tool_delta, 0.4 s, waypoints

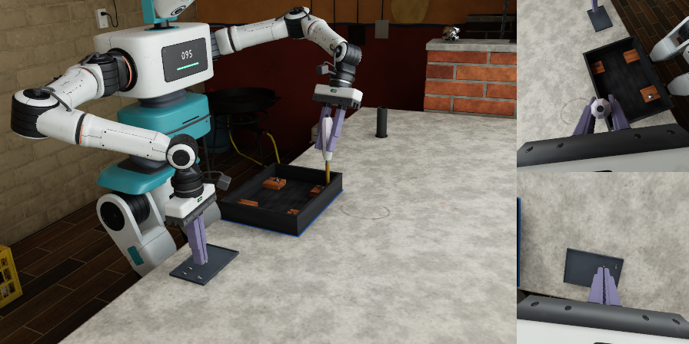R -164 600 983, 4 100 4, -45 5 -89, 2. L 159 470 1323, -28 90 -32, -75 0 67, 28. Base. Camera 637, -2 38 93, 100 5 0

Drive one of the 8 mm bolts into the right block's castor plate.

R505466491527510473498 L498500505500501500472 B500500500
